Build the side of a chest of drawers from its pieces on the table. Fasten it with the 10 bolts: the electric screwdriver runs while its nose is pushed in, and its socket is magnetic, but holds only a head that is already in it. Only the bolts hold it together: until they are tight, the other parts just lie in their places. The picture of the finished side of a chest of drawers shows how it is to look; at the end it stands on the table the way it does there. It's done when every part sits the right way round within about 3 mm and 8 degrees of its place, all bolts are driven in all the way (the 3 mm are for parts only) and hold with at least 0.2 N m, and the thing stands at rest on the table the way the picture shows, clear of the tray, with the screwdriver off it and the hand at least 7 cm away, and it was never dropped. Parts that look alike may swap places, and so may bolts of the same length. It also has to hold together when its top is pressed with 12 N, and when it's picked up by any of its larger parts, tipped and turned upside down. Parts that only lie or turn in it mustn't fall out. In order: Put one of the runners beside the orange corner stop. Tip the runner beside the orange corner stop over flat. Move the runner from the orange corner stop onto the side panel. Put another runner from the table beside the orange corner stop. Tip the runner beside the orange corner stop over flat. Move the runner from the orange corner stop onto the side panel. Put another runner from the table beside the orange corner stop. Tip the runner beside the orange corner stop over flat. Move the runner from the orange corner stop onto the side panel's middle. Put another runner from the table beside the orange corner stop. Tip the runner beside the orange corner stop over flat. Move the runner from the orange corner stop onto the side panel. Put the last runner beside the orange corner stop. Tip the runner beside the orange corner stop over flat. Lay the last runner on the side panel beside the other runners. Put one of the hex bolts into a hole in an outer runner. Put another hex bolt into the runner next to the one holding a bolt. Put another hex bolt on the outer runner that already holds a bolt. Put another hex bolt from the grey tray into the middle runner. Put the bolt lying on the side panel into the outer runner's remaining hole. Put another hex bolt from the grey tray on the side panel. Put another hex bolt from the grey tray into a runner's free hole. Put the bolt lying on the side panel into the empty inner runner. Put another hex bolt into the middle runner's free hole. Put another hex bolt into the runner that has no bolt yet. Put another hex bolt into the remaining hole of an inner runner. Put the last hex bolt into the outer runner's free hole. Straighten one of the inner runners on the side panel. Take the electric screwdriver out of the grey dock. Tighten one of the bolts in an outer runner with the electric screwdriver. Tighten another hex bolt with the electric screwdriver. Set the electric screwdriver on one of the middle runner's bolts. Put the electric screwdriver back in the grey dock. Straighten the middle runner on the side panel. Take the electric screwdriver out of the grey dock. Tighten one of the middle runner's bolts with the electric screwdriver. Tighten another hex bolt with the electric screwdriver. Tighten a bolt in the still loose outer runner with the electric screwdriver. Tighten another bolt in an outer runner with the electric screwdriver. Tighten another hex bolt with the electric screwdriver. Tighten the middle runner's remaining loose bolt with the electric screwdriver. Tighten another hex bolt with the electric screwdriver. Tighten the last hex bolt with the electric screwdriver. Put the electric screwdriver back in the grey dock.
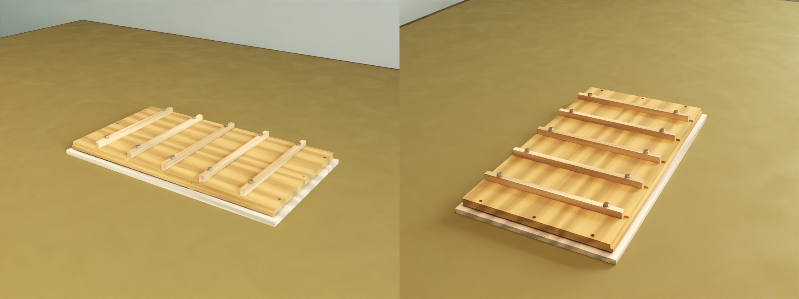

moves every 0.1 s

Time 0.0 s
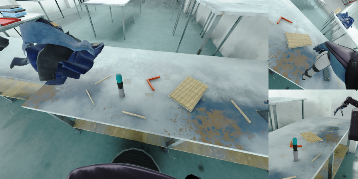C551 R620573281500600500518500598081t513490603i518589604m503590605r489590602l476588586e612560199 E511551

R499500501
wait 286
Rm500498500
Ri498500500m500483498r500489501l500497502
Ri496500500m500460486r500467495l501480506
Ri496500500m501453466r501449473l505453495
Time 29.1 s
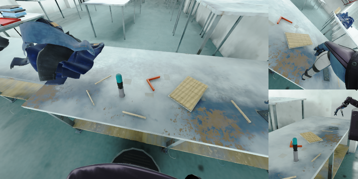C551 R620573281500600500518500598076t513490603i516589604m503568602r489574603l477581589e612560199 E511551

Rm502468462r502458459l506450470
Rm501488473r502481461l504470461
Rm501498489r501496482l501493473
Rl500501489
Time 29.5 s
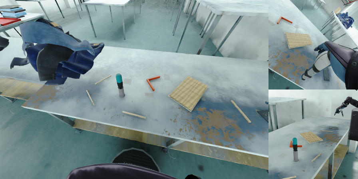C551 R620573281500600500518500598060t513489603i513588604m505537563r492534558l482532555e612560199 E511551

Rr500500498
Rr500500497l500500497
Rr500500498 B500497508
Rr500500499 B500492525
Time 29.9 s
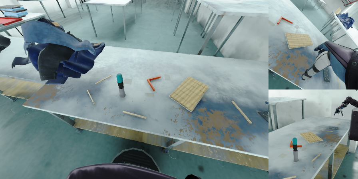C551 R620573281500600500518500598060t513489603i513588604m505537563r492533556l482533550e612560198 E511551

B499487542
B499484550
B499484547
R498499500 B500488536
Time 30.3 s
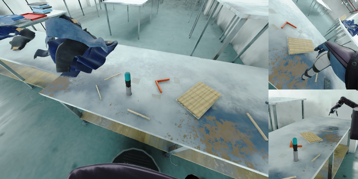C551 R620573281500600500518500598060t513489603i513588604m505537563r492533556l482533550e611560197 E511551

B500494518
B499496513
B498493526
B497487542
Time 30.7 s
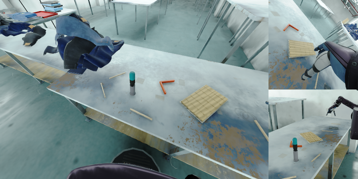C551 R620572281500600500518500598060t513489603i513588604m505537563r492533556l482533550e613560199 E511551

B496484550
B496485547
B498490534
B499495516
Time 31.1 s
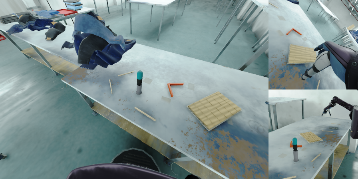C551 R619573281500600500518500598060t513489603i513588604m505537563r492533556l482533550e612560199 E511551

B499496514
B497492527
B494488543
B493485550
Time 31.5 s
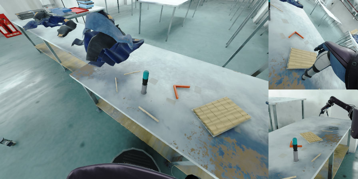C551 R620573281500600500518500598060t513489603i513588604m505537563r492533556l482533550e613560198 E511551

B494486546
B496491533
hold
hold
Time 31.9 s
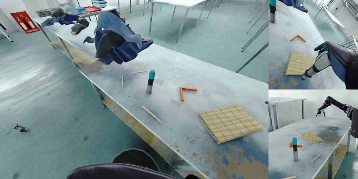C551 R619573281500600500518500598060t513489603i513588604m505537563r492533556l482533550e612560199 E511551

hold
hold
hold
hold
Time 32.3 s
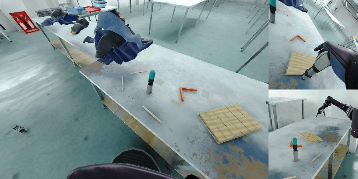C551 R620573281500600500518500598060t513489603i513588604m505537563r492533556l482533550e612560199 E511551

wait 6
E498500
E484498
E459494
E427489
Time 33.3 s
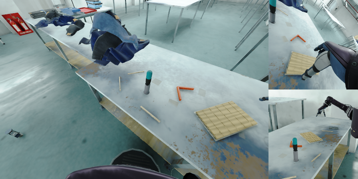C551 R616573288500600500512500599060t513489603i513588604m505537563r492533556l482533550e614560206 E507550

E397485
E372482
E354479
E346478
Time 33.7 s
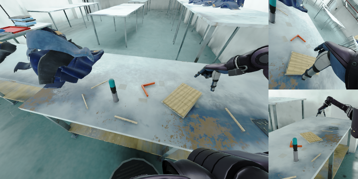C548 R582574330500600500470500595060t513489603i513588604m505537563r492533556l482533550e614561254 E483547

E347478
E359480
E379483
E406487
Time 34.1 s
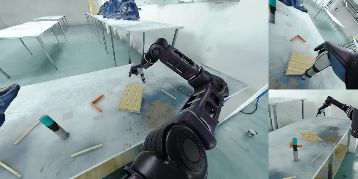C542 R495576357500600500415500552060t513489603i513588604m505537563r492533556l482533550e570563321 E442541

E439491
hold
hold
hold
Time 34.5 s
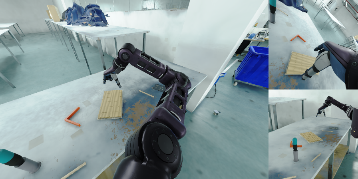C540 R469577353500600500406500533060t513489603i513588604m505537563r492533556l482533550e549564333 E430539

hold
hold
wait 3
R500501504499504501500
R501505518497512502500
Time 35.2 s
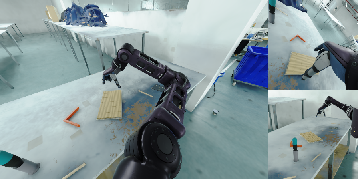C540 R468577354500600499406500535060t513489603i513588604m505537563r492533556l482533550e549564334 E430539

R505511537493524504500
R512520555490536506500e502511498
R523531570489546507500
R536543580490554507500e502517496
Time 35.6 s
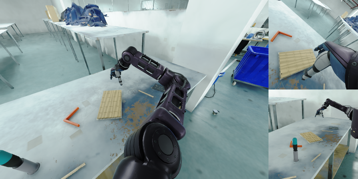C540 R473584375489599488432501573060t513489603i513588604m505537563r492533556l482533550e549566333 E430539

R552554582492559506500e501519495
R566562576495560505500
R575566563498556502500e501520495
R580564549501551499500
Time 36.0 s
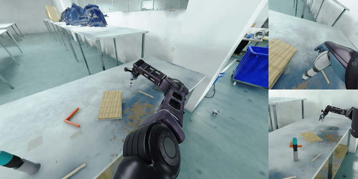C540 R498610406474596494507508599060t513489603i513588604m505537563r492533556l482533550e549575331 E430539

R575557534503543497500
R566546521505535495500e497515496
R551533511505525495500
R531520504504515496500
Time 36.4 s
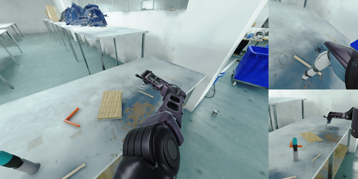C540 R523629417479597509552504585060t513489603i513588604m505537563r492533556l482533550e548581330 E430539

R514509501502507498500
hold
R500499499
hold
hold
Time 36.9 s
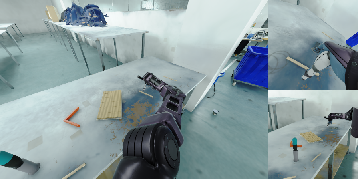C540 R529632418482597513560501580060t513489603i513588604m505537563r492533556l482533550e548582329 E430539

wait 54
R499501498t500506501i499494501
R498507497t500510499i499488495
R497513495t500512494i500488491
R496515494t500513488i500491487
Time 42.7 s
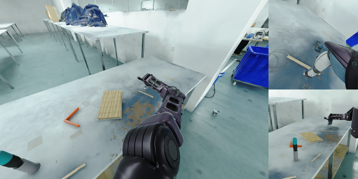C540 R529634417482597513560501580046t513498604i512576604m505537563r492533556l482533550e548583329 E430539

R496516494t500511488i501492490
R497518495t501511492i501490495
R498519496t501510497i501490498
R499517497t501511499i501488500
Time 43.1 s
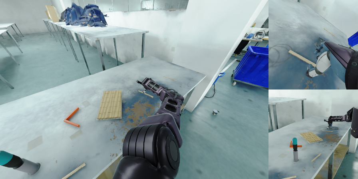C540 R528643415482597513560501580023t514514591i514563592m505537563r492533556l482533550e547586328 E430539

R499513498t501510500i501495500
R499510499i501495500
R499507499t500499499i501495498m500500499r500500499
R500503499t500506496i502487494m500500497r500500498l501501498
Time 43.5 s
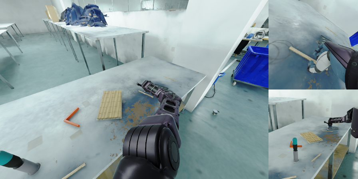C540 R528648415482597513560501580010t515523591i515554591m505537563r492533556l482533550e546588328 E430539

R500500499t501515493i503482490r500500497
Rt502517493m500500497l501500498
Rt500495503i498511505m500500502r500500501l500500502
Rt499493503l500500501
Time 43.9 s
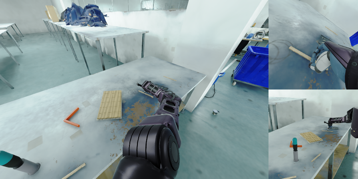C540 R528648415482597513560501580000t515532587i517544586m505537560r492533553l483533548e546588328 E430539

Rt499492503l500500502
Ri499504502r500500501
hold
hold
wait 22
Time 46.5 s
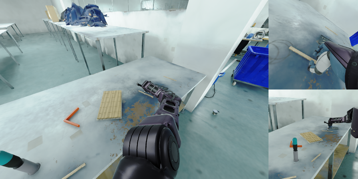C540 R528648415482597513560501580008t514525590i515555592m505537562r492533555l482533550e546588328 E430539

R499501500501501500500
R500504502
R501507505500501500500
R501509506500501500500e487500507
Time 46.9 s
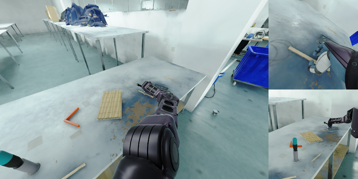C540 R528650417482597513561501579009t514525590i515555592m505537562r492533555l482533550e543589329 E430539

R501510505500502499500
R501509502
R500507500
R499505499
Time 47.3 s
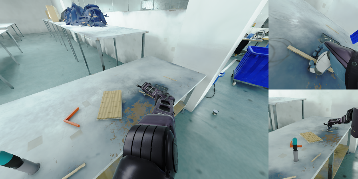C540 R529654418483598514562500578009t514525590i515555592m505537562r492533555l482533550e539590331 E430539

R499503498
R499501498
hold
hold
Rt501500501
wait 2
Ri499499500
Rt500504500i500495500
hold
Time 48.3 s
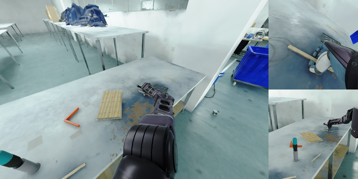C540 R529655419483598514562500578007t515526590i515553592m506537562r492533555l482533550e539591331 E430539

Ri501495500
Ri501495500
Ri501495500
Rt500499500i500499499
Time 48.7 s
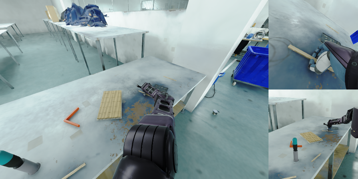C540 R529655419483598514562500578001t515528590i516548592m506537562r492533555l482533550e539591331 E430539

Rt501505497i501495496m500500498r500501498l500500499
Rt501511494i502490493m500500497r500500497l500500498
Rt501513493i502488492
Rt501514493i502487492m500500497r500500498l501500498
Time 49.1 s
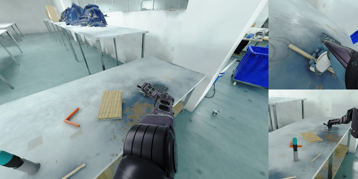C540 R529655419483598514562500578001t515529589i516547591m506537560r492534553l482533548e539591331 E430539

Rr500500498l501500498
Ri502486492m500500497r500500498e497510496
R499499499r500500498l500500498
R499497499m500500497r500500498l500500498
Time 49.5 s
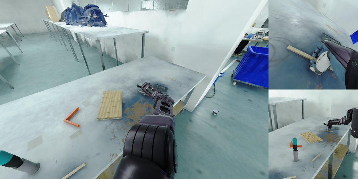C540 R529654419483597514562500578000t514529590i516547591m506537556r492533551l483533546e538593330 E430539

R499494499r500500498
R499488499m500500498r500501498l500501498
R500484498m500501498
R500480499
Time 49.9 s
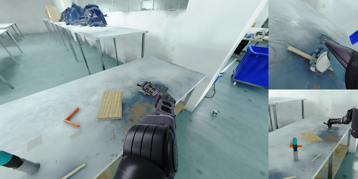C540 R529651418483598514562500578001t514529590i515547592m506537554r492534548l482534544e541591330 E430539

R500477499r499501499l500501499
R499475499t503514493
R499475499
R499478499r500501499
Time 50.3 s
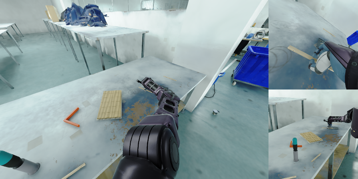C540 R529641418483598514562500578001t515529590i515547592m506538553r491535547l482535543e544587329 E430539

R499483499t502514492
R499490499
Rr500501500
hold
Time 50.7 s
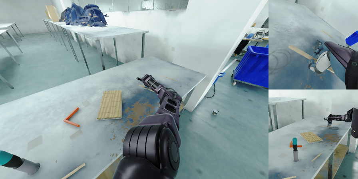C540 R529636418483598514562500578001t515529590i515547592m506538553r491536547l482535543e545586329 E430539

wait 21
Rt502514492
hold
hold
hold
B501502501
B506509503
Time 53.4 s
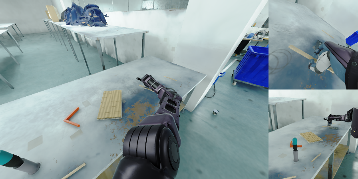C540 R528637418483598514562500578001t515529590i515547592m506538553r492536547l482535543e545586329 E430539

B513519508
B520530512
B526540516
R498498498 B531547519
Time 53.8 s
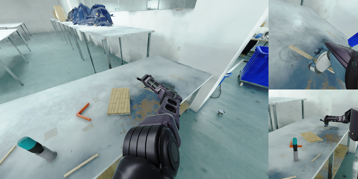C540 R528637418483598514562500578001t515529590i515547592m506538553r492536547l482535543e545586329 E430539

B533551521
B534552521
B532549519
B529544518
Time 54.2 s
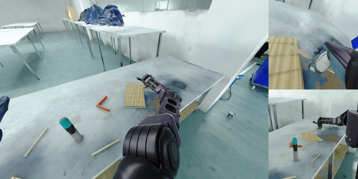C540 R529636419483598514562500578001t515529590i515547592m506538553r492536547l482535543e549586331 E430539

B524537515
B518528511
B511517507
B505507503
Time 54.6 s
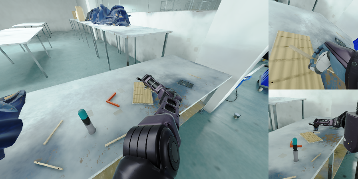C540 R529636419483598514562500578001t515529590i515547592m506538553r492536547l482535543e547586331 E430539

B506507503
B513516507
B522527512
B530536515
